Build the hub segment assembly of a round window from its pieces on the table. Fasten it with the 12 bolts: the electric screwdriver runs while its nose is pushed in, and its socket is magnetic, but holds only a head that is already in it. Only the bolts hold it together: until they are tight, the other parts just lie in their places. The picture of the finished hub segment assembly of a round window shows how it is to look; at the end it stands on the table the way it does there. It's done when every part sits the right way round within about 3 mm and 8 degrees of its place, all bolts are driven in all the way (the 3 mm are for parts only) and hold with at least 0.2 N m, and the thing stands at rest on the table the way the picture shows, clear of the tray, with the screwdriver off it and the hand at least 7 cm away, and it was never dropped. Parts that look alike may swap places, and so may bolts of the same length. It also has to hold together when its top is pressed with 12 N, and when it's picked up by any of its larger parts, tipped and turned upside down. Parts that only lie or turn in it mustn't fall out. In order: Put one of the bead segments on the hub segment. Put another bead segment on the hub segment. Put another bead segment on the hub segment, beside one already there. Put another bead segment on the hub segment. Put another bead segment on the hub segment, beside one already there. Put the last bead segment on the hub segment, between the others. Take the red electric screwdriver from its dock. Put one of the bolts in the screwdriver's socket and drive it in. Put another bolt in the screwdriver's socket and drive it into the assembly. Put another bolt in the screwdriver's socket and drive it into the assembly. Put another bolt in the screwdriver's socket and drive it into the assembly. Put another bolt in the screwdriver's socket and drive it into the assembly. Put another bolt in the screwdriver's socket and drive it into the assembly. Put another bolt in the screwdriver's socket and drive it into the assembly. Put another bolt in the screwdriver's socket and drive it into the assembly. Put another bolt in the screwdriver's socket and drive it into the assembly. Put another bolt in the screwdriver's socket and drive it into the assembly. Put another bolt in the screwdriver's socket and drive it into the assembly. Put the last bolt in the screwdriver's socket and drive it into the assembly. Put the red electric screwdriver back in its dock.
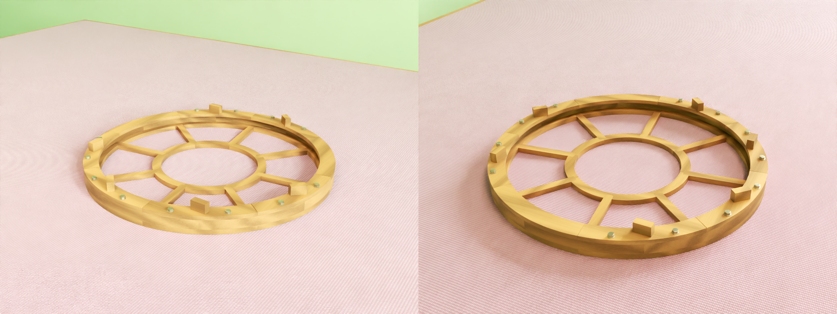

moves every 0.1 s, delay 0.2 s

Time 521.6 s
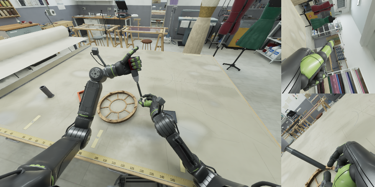C545 R498598340422525557562514577003t518534606i518560608m506544570r490540562l478540556e563628250 L499546351585463463455482413000t565405579i522465569m505466569r489467569l471454576e426607290 E500545

R516500487m500500502l500500502
R511500490r500499501
Rr500499501
hold
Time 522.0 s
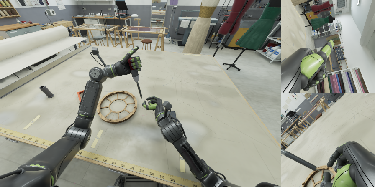C545 R504599335422525558562514577004t518533606i518561608m506544573r490541565l479539559e569628245 L499546351585463463455482413000t565405579i522465569m505466569r489467569l471454576e426607290 E500545

hold
R500499499
hold
hold
hold
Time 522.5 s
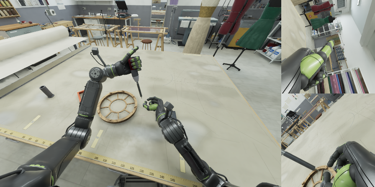C545 R504599335422525557562514577004t518533607i518561608m506544574r490540566l478539559e570628244 L499546351585463463455482413000t565405579i522465569m505466569r489467569l471454576e426607290 E500545

hold
hold
hold
hold
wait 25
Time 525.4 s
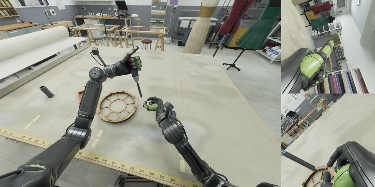C545 R504599335422525557562514577004t518533607i518561608m506544574r490540566l478539559e570628244 L499546351585463463455482413000t565405579i522465569m505466569r489467569l471454576e426607290 E500545

hold
hold
hold
hold
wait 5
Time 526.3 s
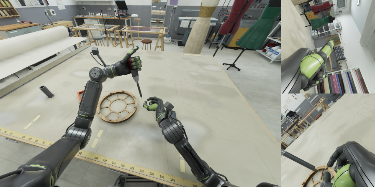C545 R504599335422525557562514577004t518533607i518561608m506544574r490540566l478539559e570628244 L499546351585463463455482413000t565405579i522465569m505466569r489467569l471454576e426607290 E500545

hold
hold
hold
hold
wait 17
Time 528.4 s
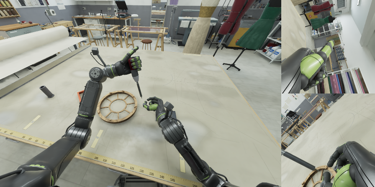C545 R504599335422525557562514577004t518533607i518561608m506544574r490540566l478539559e570628244 L499546351585463463455482413000t565405579i522465569m505466569r489467569l471454576e426607290 E500545

hold
hold
hold
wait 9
R502500500500497499500 L496500497501500501500
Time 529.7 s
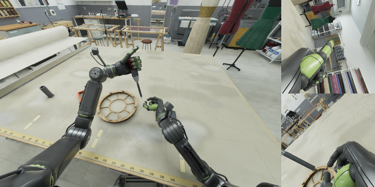C545 R504599335422525557562514577004t518533607i518561608m506544574r490540566l478539559e570628244 L499546351585463463455482413000t565405579i522465569m505466569r489467569l471454576e426607290 E500545

R504502501499491497500 L487503493502500502500
R507504503498484495500 L474507490504499503500
R510505504498476492500e564463527 L463511486507499505500
R512506504498471490500 L456513485508499506500
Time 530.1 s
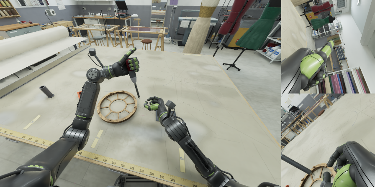C545 R505600335418528549554513583004t518533607i518561608m506544574r490540566l478539559e575626246 L495547350586465463455483412000t565405579i522465569m505466569r489467569l471454576e424608289 E500545

R513507504498470490500 L455513485508499506500
R512507504499471490500 L457513485508499506500
R511505504500474491500e535443527 L462513487507500506500
R511505504501476492500 L465513488507500505500
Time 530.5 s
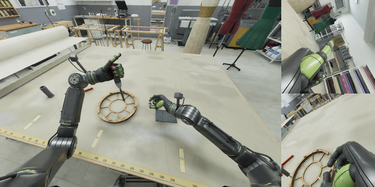C545 R510604336410542511517511598004t518533607i518561608m506544574r490540566l478539559e602606258 L476555344590477462459490409000t565405579i522465569m505466569r489467569l471454576e413610281 E500545

R512505505502476492500 L467514488507500505500
R511505505503475492500 L470516489506500505500
R509505503505473492500 L472518490505500505500
R507506502506471492500 L474519492505500504500
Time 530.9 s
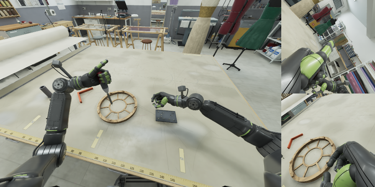C545 R516608338420555476477509597004t518533607i518561608m506544574r490540566l478539559e612586270 L459563339591488461461496408000t565405579i522465569m505466569r489467569l471454576e403611272 E500545

R507506502507470492500 L476519493504500503500
R508506501507470493500 L478521494503500503500
R509506501508470493500 L479522494504500503500m500497493
R509507502509470494500 L481522493504499504500
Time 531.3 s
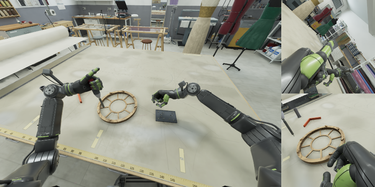C545 R519611338440565453443506582004t518533607i518561608m506544574r490540566l478539559e606586278 L449571336592494462461499408000t565405579i522465569m505467569r489467569l471454576e400612267 E500545

R508507501509470495500 L483522493503499503500
R508508500510470496500 L486522494503500503500
R508508500511470497500 L492522496r499498494
R509508500511470498500e478488520 L498522498
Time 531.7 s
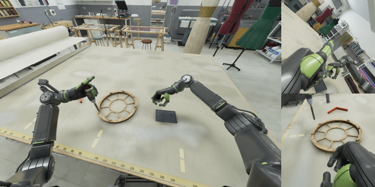C545 R524615339470576442413503549004t518533607i518561608m506544574r490540566l478539559e596585289 L441582334593499463463502407000t565405579i522465569m505467569r489467569l471454576e398613261 E500545

R509508500510471500500 L501516499
R510507500510471501500 L501506499i500498494r500498494
R510508499510471502500
R510509499510470503500
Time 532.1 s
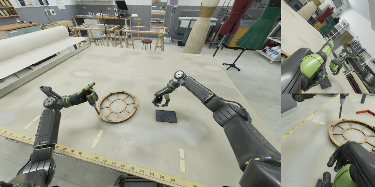C545 R529620339500586449400500500004t518533607i518561608m506544574r490540566l478539559e584581299 L440591333593500462462503407000t565405579i522465569m505467569r489467569l471454576e399615258 E500545

R511511499510470504500
R512512499510471505500e488495507 L501498499501500501500
R513514499509471506500
R514514499507471507500e492494505
